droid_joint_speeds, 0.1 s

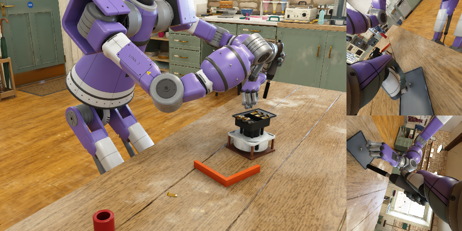R joints 81 3 -46 85 83 -54 -110, 538 220 994, 59 70 -39, -74 67 8, 0, tips 64 97 79, 21 34 79, 6 30 68, -11 29 66. L joints 43 69 -27 108 102 -65 -79, 403 264 796, 15 -4 -99, 6 100 -3, 0, tips 16 -41 105, 19 -53 107, 7 -45 63, -11 -43 56. Torso joints 380. Base. Camera 883 -948 1254, -53 77 -36, 82 57 0

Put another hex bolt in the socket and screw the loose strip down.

[-0.02, 0.00, 0.00, -0.01, 0.01, 0.01, -0.02, 1.00, 0.000, 0.000, 0.000, 0.000, 0.000, 0.000, 0.000, 0.000, 0.000, 0.000, 0.000, 0.000, -0.05, 0.14, -0.05, 0.06, 0.25, 0.29, -0.76, 1.00, 0.000, 0.000, 0.000, 0.000, 0.000, 0.000, 0.000, 0.000, 0.000, 0.000, 0.000, 0.000, 0.008, 0.000, 0.000, 0.00]
